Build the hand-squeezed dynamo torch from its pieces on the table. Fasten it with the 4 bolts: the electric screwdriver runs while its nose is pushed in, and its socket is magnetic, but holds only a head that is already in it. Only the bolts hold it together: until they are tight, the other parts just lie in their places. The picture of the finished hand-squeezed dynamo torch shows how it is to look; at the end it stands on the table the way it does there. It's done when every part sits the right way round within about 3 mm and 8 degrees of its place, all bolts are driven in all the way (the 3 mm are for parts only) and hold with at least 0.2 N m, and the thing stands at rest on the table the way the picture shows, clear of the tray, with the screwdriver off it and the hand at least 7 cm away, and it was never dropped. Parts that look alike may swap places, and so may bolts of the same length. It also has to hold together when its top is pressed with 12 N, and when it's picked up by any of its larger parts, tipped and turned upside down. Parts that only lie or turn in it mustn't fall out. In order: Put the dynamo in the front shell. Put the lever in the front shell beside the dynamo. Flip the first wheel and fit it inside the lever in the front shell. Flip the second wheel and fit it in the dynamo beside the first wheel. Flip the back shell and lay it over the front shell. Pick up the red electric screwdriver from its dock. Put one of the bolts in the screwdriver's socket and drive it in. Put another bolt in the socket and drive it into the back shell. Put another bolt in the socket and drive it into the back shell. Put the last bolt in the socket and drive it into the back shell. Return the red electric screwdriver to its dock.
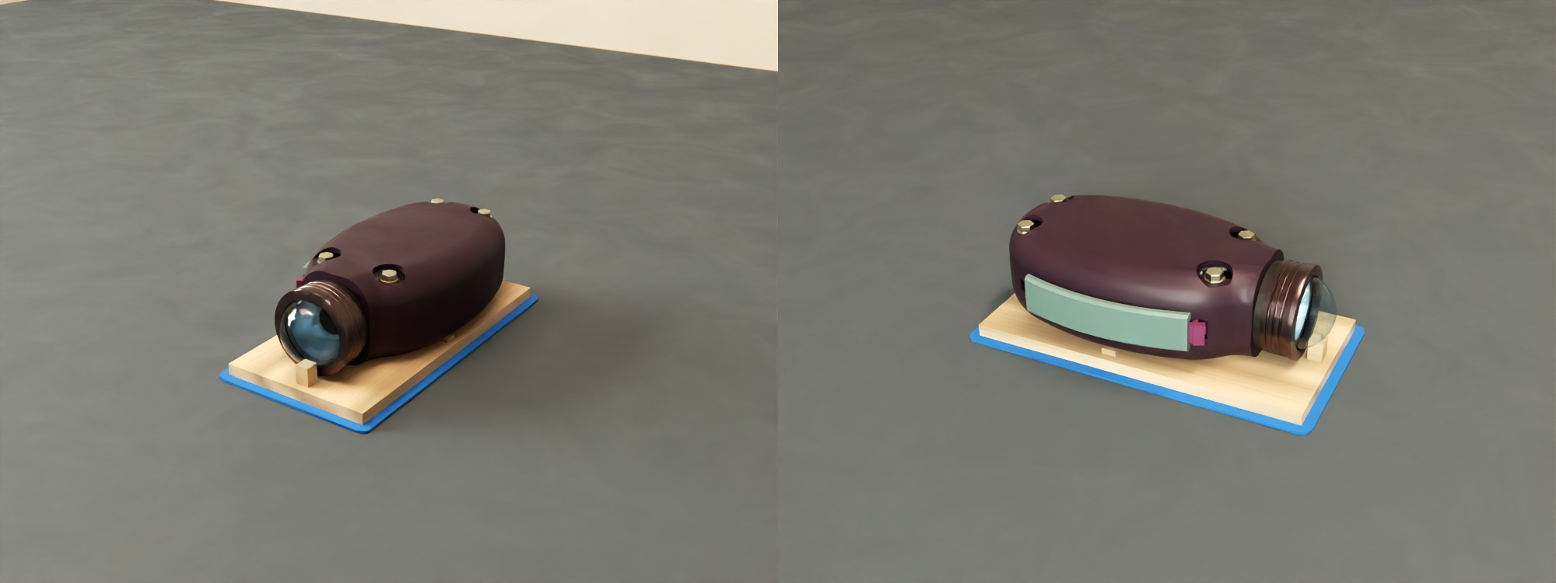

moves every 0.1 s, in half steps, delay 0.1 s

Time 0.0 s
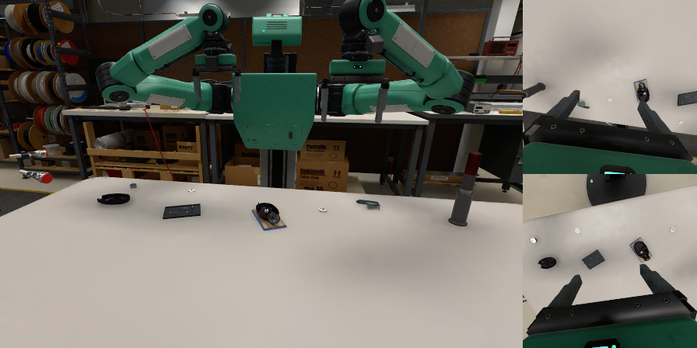C519 R468519466500600500598500482110e386505481 L552526411500600500402500518110e628511446

R500498502 L500498502
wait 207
R500500502
L500500502
Re496496500 Le502492500
R498500504
Re492490503 Le506484502
Le506484502
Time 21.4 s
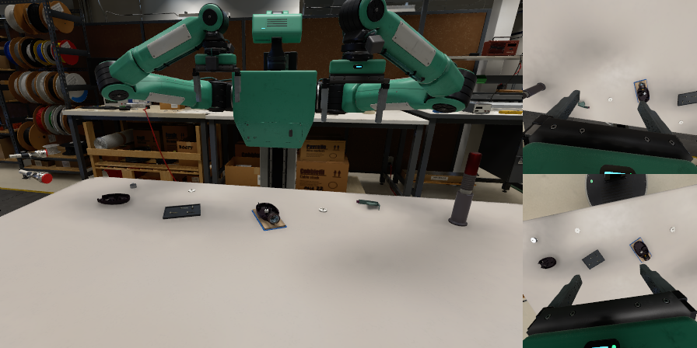C519 R467519466500600500598500482110e385504481 L552526411500600500402500518110e629509446

L498498502e506480502
Le506482502
R500500502 Le506480502
Le506478502
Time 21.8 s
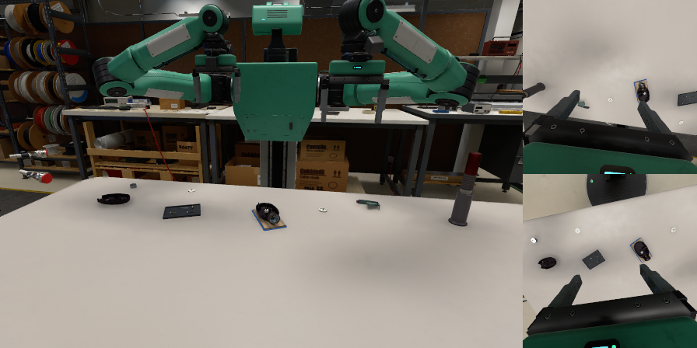C519 R467520466500600500598500482110e384501482 L551526411500600500402500518110e630505447

Le506478504
Re494486502 Le506478504
Le504478502
L500496502e504476502
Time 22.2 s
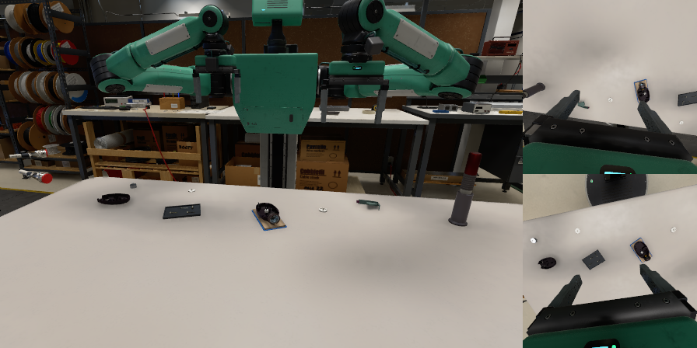C519 R467520466500600500598500482110e383498483 L551527411500600500402500518110e632501448

Le504478502
R500498502
Re496488504 Le502482502
L500498502
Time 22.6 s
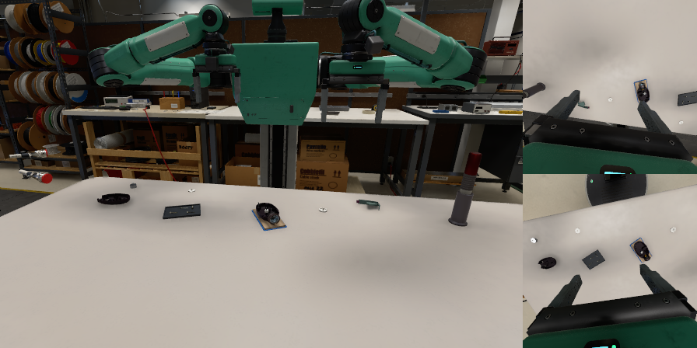C519 R467520466500600500598500482110e382494484 L552526411500600500402500518110e633496448

Re496488502 L500492502e500482502
hold
hold
hold
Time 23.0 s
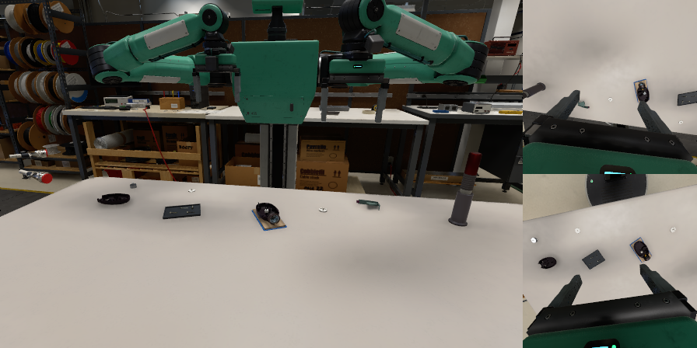C519 R467519466500600500598500482110e381492484 L552526411500600500402500518110e634492449

hold
R500496502
hold
hold
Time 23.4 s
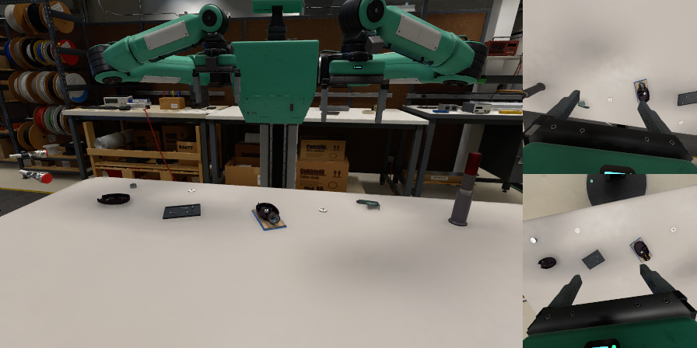C519 R467520466500600500598500482110e381492484 L552526411500600500402500518110e634493449

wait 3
L500496502
R500494502 L500492502
R500488502 L500486502
R500482502e500484500 L500482502e498484498
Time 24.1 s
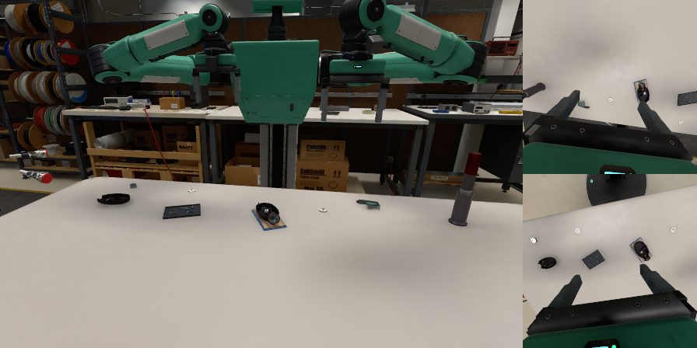C519 R467519466500600500598500482110e381492484 L552526411500600500402500518110e634493449

R500478504 L500480504
R500478504 L500478504e498476498
R498480504 L500480504
R498478502 L498478502e498478498
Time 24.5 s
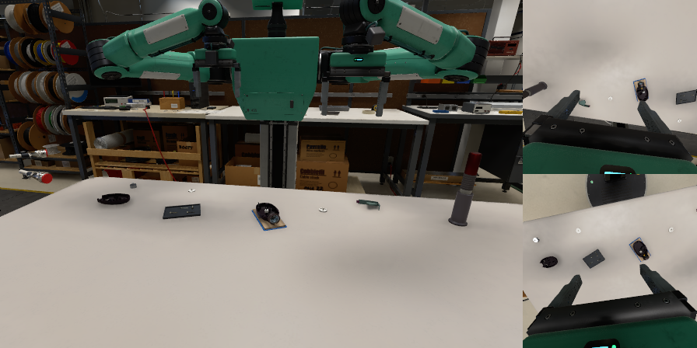C519 R468515466500600500598500482110e381488484 L552522411500600500402500518110e634489449

R500484502 L498484502
R500486500 L500484502
R500494502
hold
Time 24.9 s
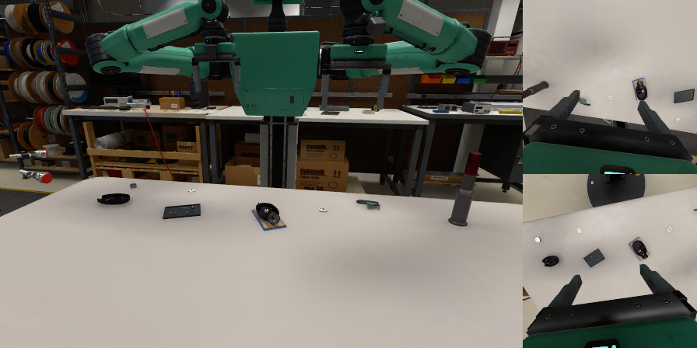C519 R467512466500600500598500482110e381485484 L551519411500600500402500518110e634486449

hold
hold
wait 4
B495503500
B483511500
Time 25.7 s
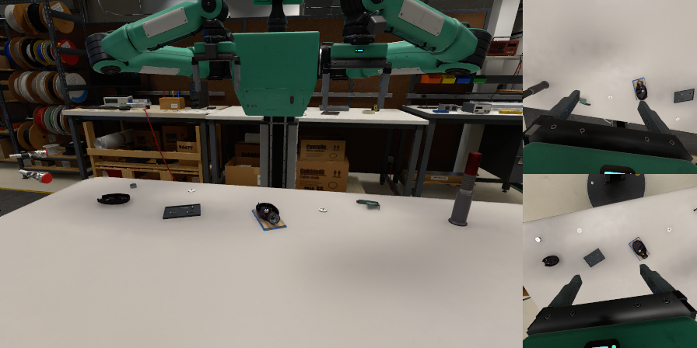C519 R467512466500600500598500482110e381484484 L552518411500600500402500518110e634486449

L502496506 B472519501
B466522501
B470519501
B481513500
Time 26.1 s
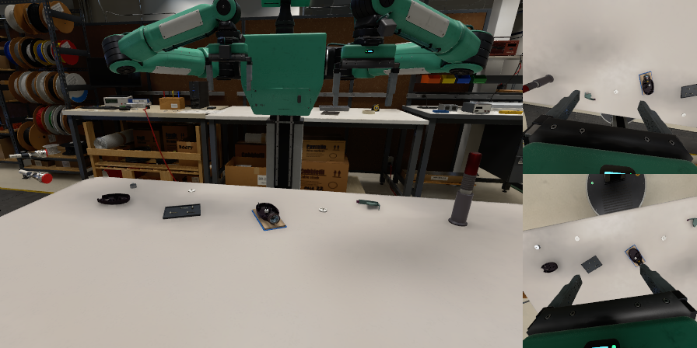C519 R478511477500600499598500483110e389484493 L562518422500600500402500517110e642485458

hold
hold
hold
hold
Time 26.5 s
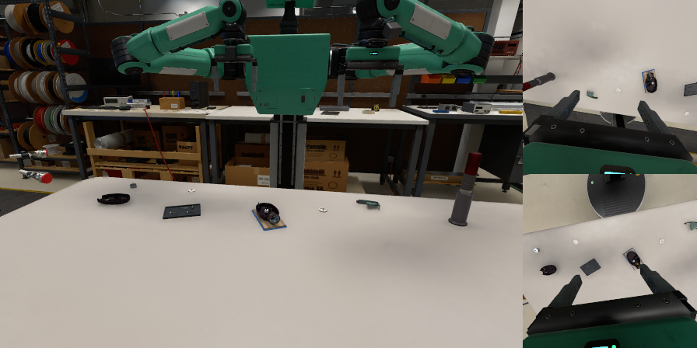C519 R479512477500600500598500482110e393485497 L563519423500600500402500517110e646486461

hold
hold
hold
hold
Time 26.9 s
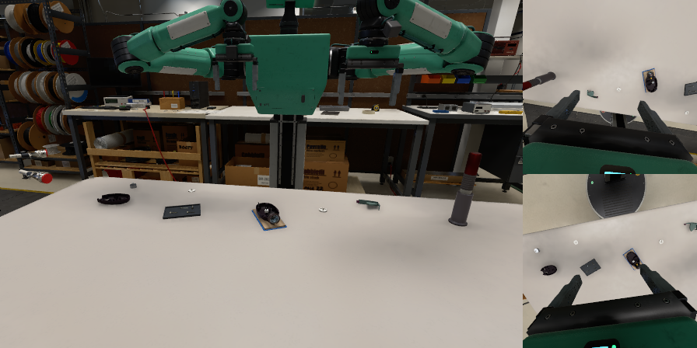C519 R480511479500600500598500483110e393484497 L565518424500600500402500517110e646485462

hold
hold
hold
hold
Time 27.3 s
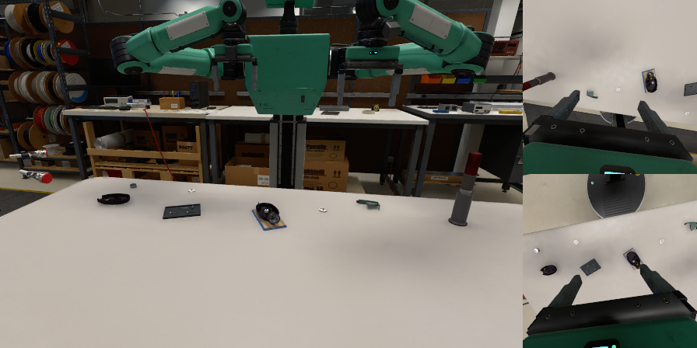C519 R480512479500600500598500482110e393484497 L564518424500600500402500517110e646486462

hold
hold
hold
hold
hold
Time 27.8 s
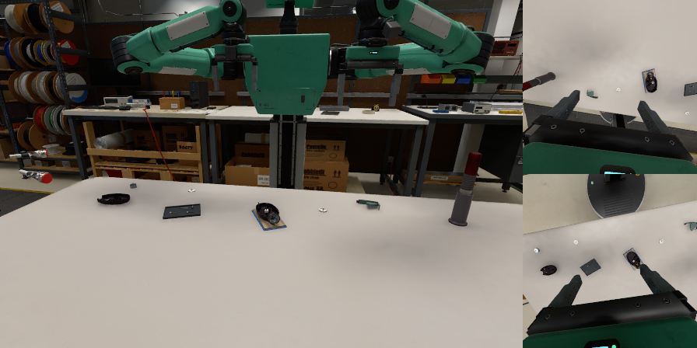C519 R480512479500600500598500482110e393484497 L564518424500600500402500517110e646485462

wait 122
R496502502500500500460 L502502504
R486512503500500500460e483494519 L509510513
R470526506500500500460e466484538 L519522523e521512515
R452540507502500500460e454486557 L530532536
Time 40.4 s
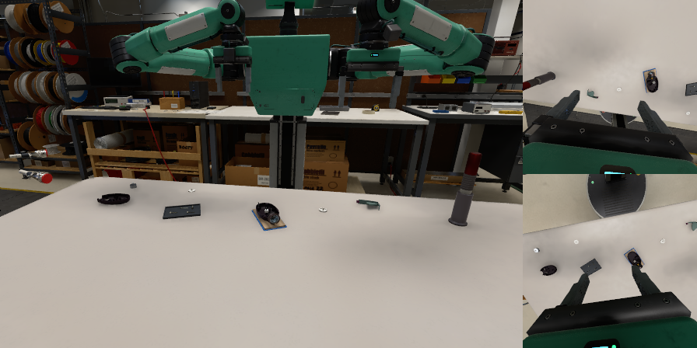C519 R478514479500600500598500482070e392484498 L565520425500600500402500517110e647486462

R438550508504500500474 L541542545
R429560511504500500500e447530574 L551554553
R422562509504500498500 L556556555
R419564513504500500500 L556556557
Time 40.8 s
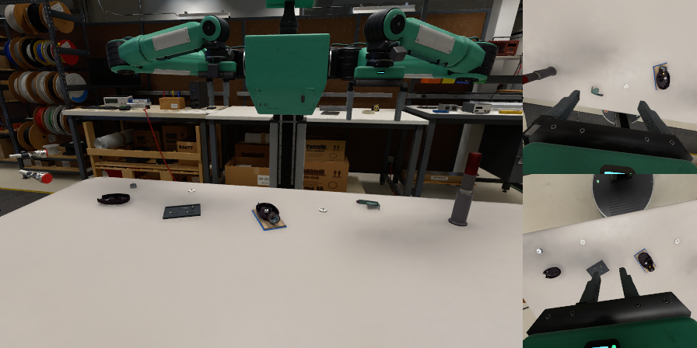C519 R464525480500600502598500483036e381485512 L575530434500600500402500517110e657490470

R417564513504500500500 L554554557
R418562509504500500500 L549546551
R420562507504500500500 L543542545
R421564511504500500500 L534536536500500500500
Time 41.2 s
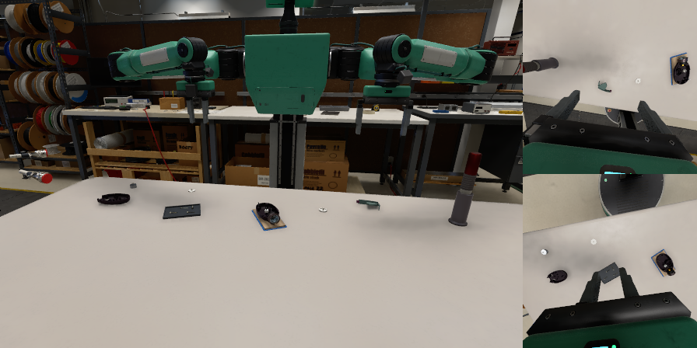C519 R447539482501600506598500483036e372492531 L586541446500600500402500517110e669494484

R419568513 L530530528
R419568511504500500500 L525520520
R420568509 L519512515
R420570505504500500500 L510504507
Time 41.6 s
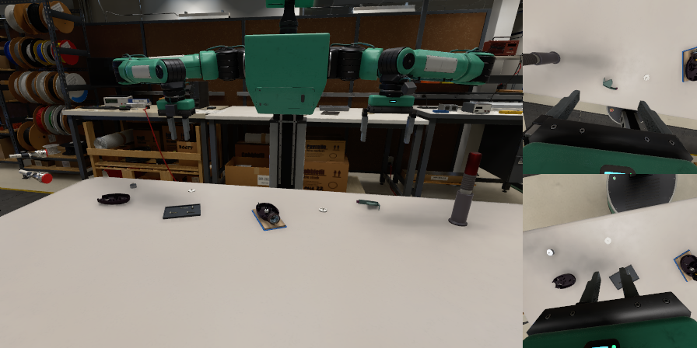C519 R430554484502600509598500483036e368495547 L592547451500600499402500517110e674495492

R420572505
R418570507504500500500
R420564509504500502500 L500498502
R421562513
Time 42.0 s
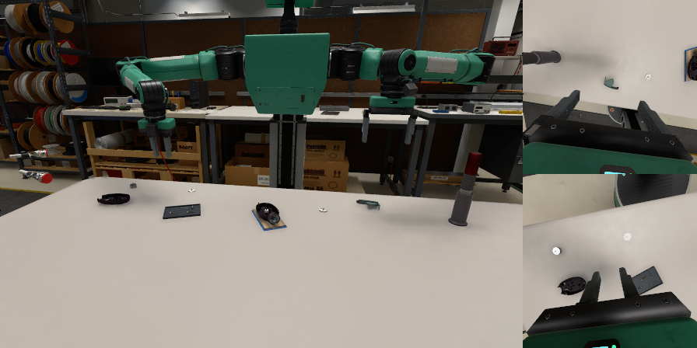C519 R412569485502599512599500483036e366496557 L592547451500600500402500517110e675495494

R423562513502500500500
R425560511504500500500
R432558506
R444548504502500500500
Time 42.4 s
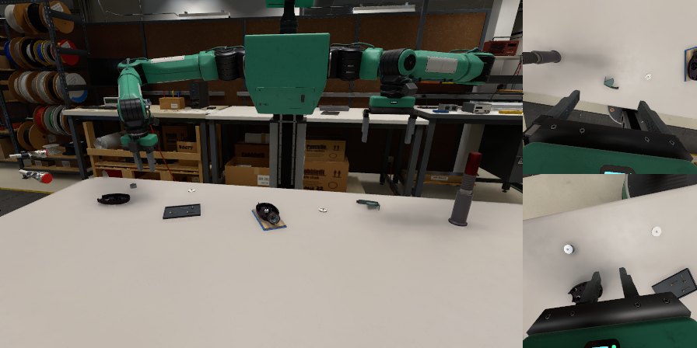C519 R396582487503599515599500483036e366497562 L592547451500600500402500517110e675495494

R452540505
R464528502
R474520502
hold
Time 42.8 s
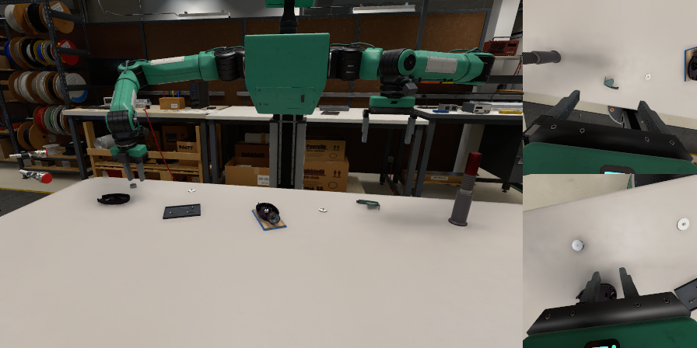C519 R386591487503599516599500483036e366499562 L592547451500600500402500517110e675495494

R498500502
hold
R500498502502500500500
hold
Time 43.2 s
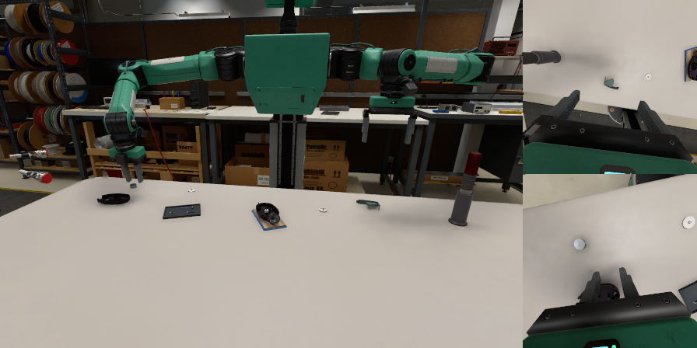C519 R385591487503599516599500483036e366499562 L592547451500600500402500517110e675495494

hold
hold
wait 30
R500498502498504502500
R495500508498512502500
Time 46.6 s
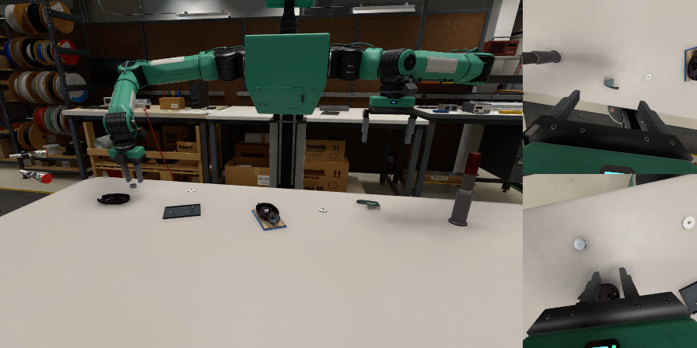C519 R385591487503599517599500483036e366499561 L592547451500600500402500517110e675495494

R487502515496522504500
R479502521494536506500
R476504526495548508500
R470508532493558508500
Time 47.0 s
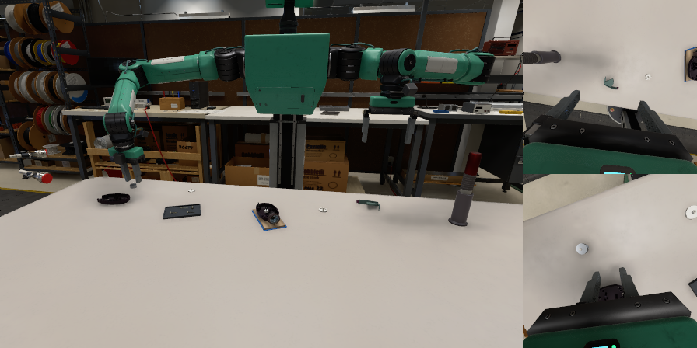C519 R383592490502599514594503467036e366498565 L592547451500600500402500517110e675495494

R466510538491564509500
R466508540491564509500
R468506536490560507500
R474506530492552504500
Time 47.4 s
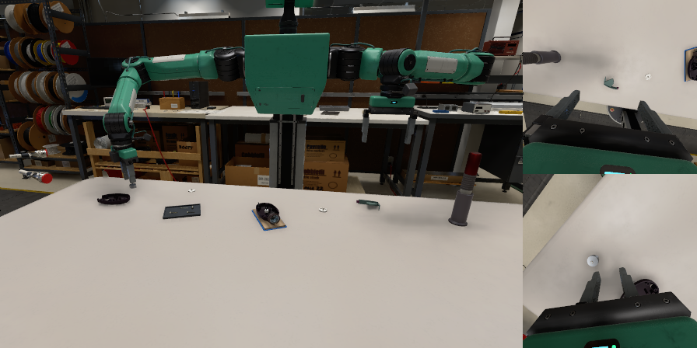C519 R376594497501600507570505429036e366494574 L592547451500600500402500517110e675495494

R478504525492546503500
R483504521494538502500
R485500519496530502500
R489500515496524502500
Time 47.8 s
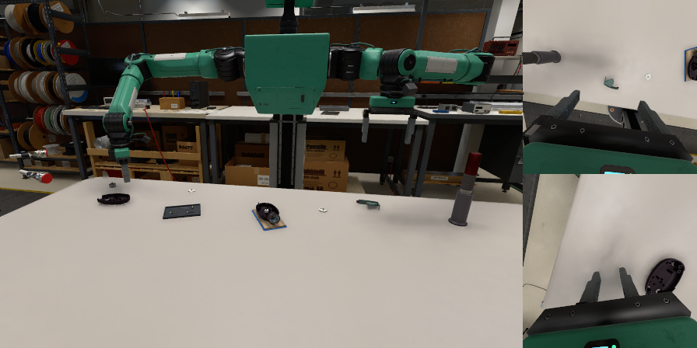C519 R370596502500600502542502409036e367490580 L592547451500600500402500517110e675495494

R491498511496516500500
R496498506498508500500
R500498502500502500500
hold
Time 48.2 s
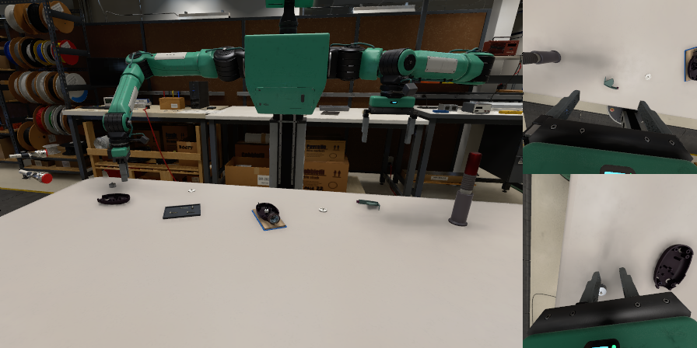C519 R368596504499600500530500405036e367489582 L592547451500600500402500517110e675495494

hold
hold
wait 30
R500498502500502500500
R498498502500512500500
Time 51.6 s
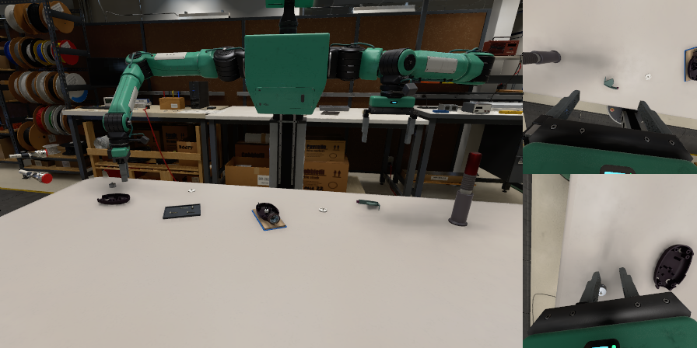C519 R368596504500600500530500405036e367489582 L592547451500600500402500517110e675495494

R498498502500526500500
R496498500500540500500
R496498500500550500500
R494498498500560500500
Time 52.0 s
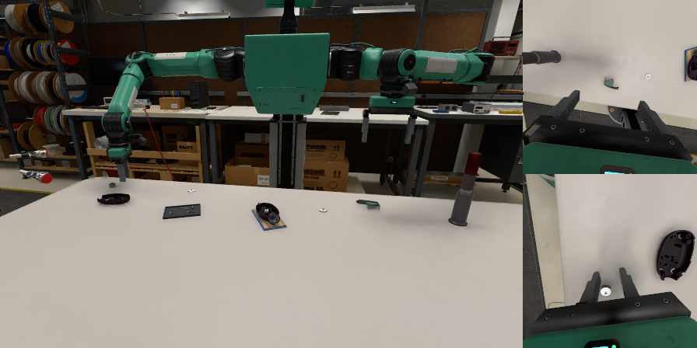C519 R368596504500600500513500401036e367489582 L592547451500600500402500517110e675495494

R494496498500568502500
R494496498500572502500
R496498500500572500500
R496498500498572500500
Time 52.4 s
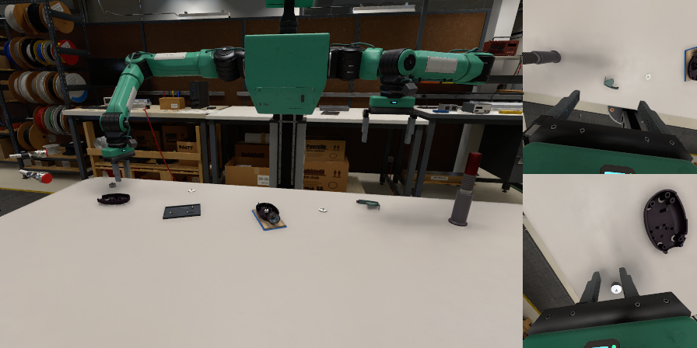C519 R366596504499600501459500409036e367489581 L592547451500600500402500517110e675495494

R496498500498570500500
R496498500500570500500
R496500500500572500500
R494500500500572500500
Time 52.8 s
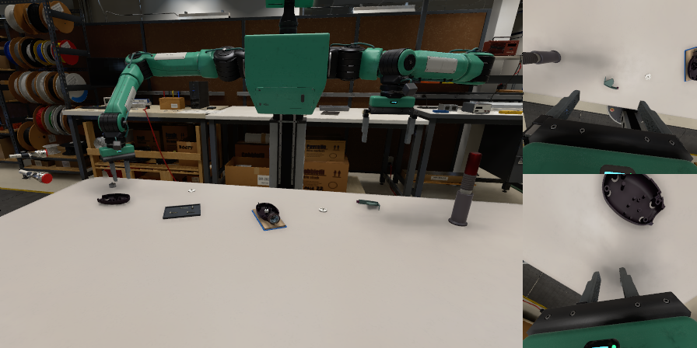C519 R365596504500600500419500442036e367489581 L592547451500600500402500517110e675495494

R492498501500572500500
R494496500500572500500
R494498500500572500500
R494498500500570502500
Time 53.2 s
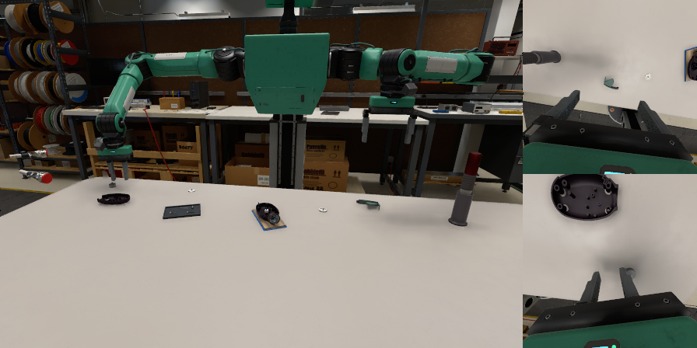C519 R363596503500600500400500491036e367489581 L592547451500600500402500517110e675495494

R494498500500572502500
R494498500500572500500
R492498501500572500500
R494498500500572500500
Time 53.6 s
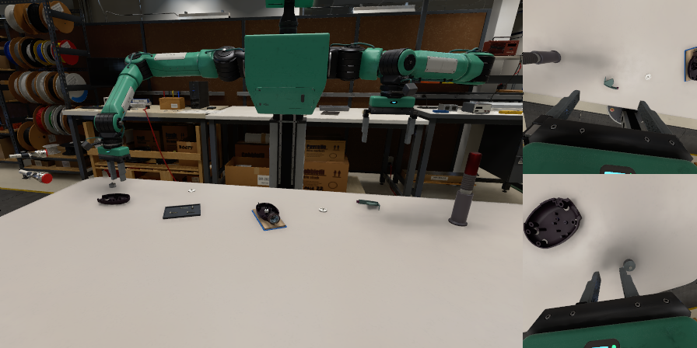C519 R362596503500600500410500543036e367489581 L592547451500600500402500517110e675495494

R494496502500572500500
R494498502500572500500
R494498500500572502500
R494498500500570502500
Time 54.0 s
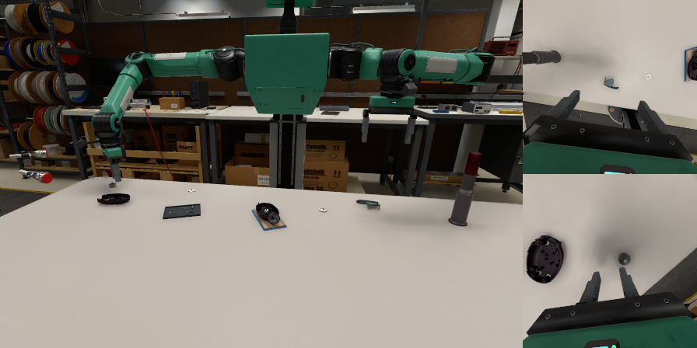C519 R360596503500600500444500583036e367489581 L592547451500600500402500517110e675495494

R492498501500572500500
R494498500500572500500
R494498500500570500500
R494498502500570500500
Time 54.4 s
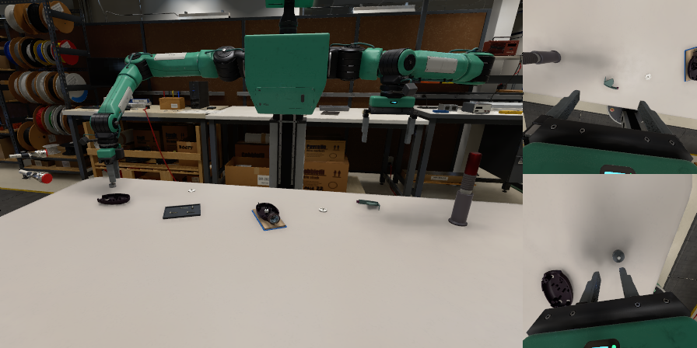C519 R359596503500600500494500600036e367490580 L592547451500600500402500517110e675495494

R494498502500572500500
R494498500500572500500
R494498500500570500500
R494498500500568502500
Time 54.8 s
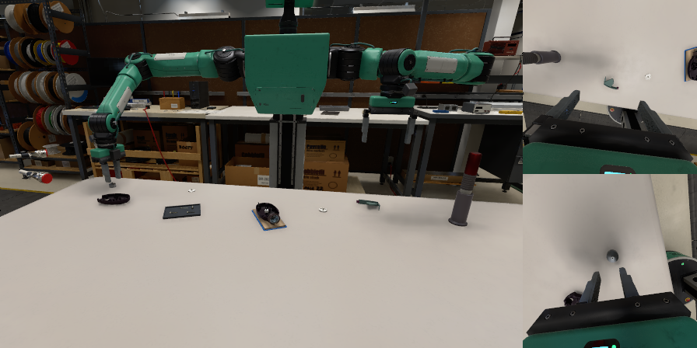C519 R357596503500600500539500592036e367490580 L592547451500600500402500517110e675495494

R494498500500564502500
R496498500500558500500
R498496500500550500500
R500496500500540500500
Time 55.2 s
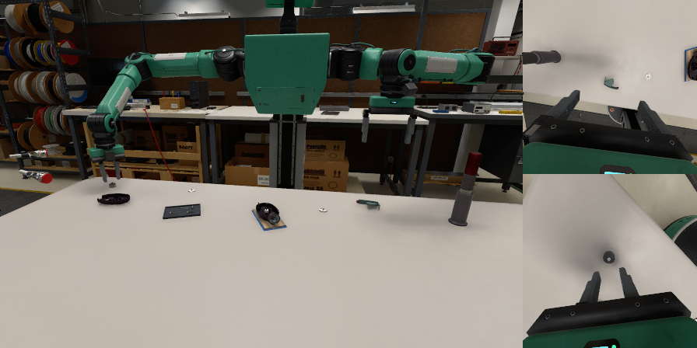C519 R356596503500600500580500561036e367490580 L592547451500600500402500517110e675495494

R500498500500534500500
R498498500500526500500
R498498500500516500500
R500498502498508500500
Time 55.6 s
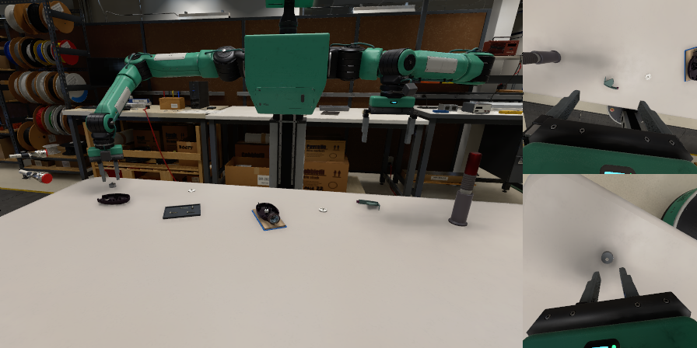C519 R355596502500600500591500541036e367490580 L592547451500600500402500517110e675495494

R502498502
hold
hold
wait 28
R500498502500492500500
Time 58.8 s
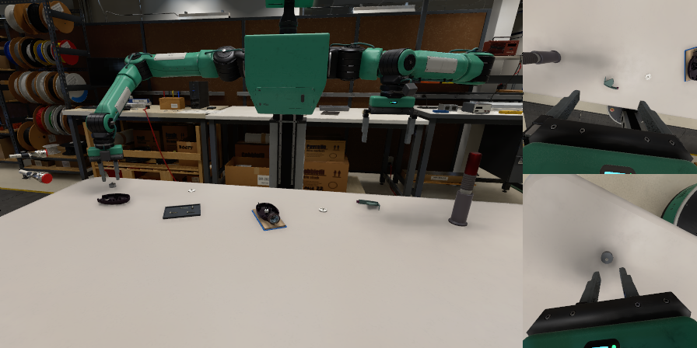C519 R355596502500600499592500539036e367490580 L592547451500600500402500517110e675495494

R500498506500480500500
R503498508500466500500
R503498510500454502500
R503498510500442502500
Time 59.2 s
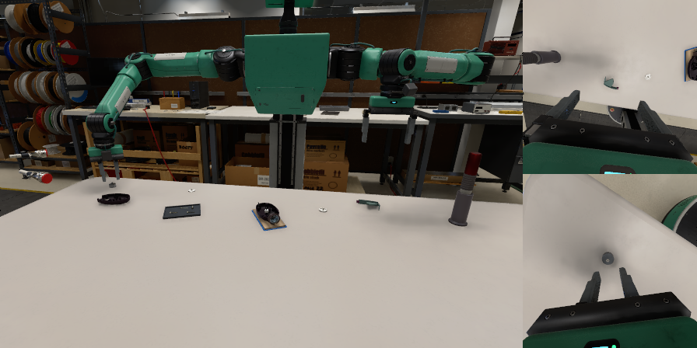C519 R355596503500600499586500551036e367489580 L592547451500600500402500517110e675495494

R503498512500434500500
R503498512500430500500
R503498512500430500500
R503498512500430500500
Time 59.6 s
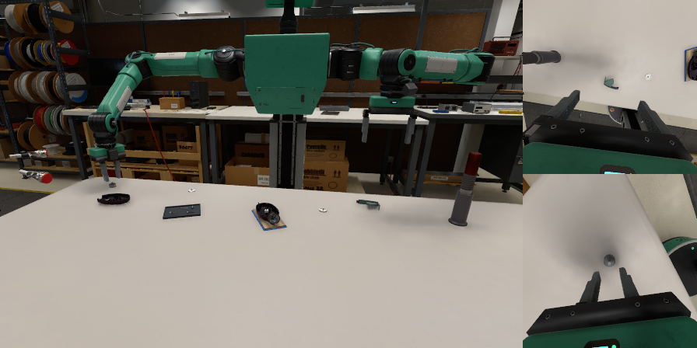C519 R355596505500600500553500584036e367488582 L592547451500600500402500517110e675495494

R503500514500428500500
R503500514500428500500
R503498512500428500500
R503498512500430500500
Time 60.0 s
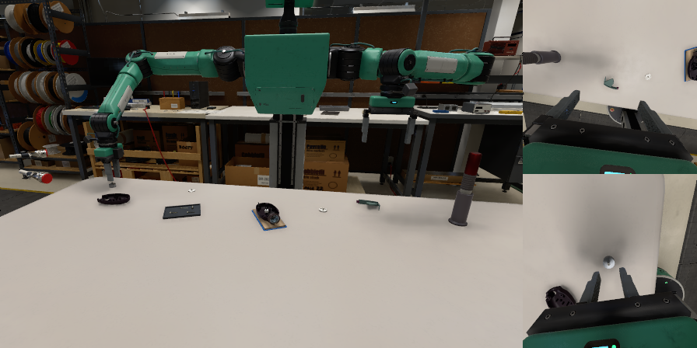C519 R356596507500600500510500599036e367487583 L592547451500600500402500517110e675495494

R503500512500434500500
R503498510500440500500
R503496510500446500500
R503496508500456500500
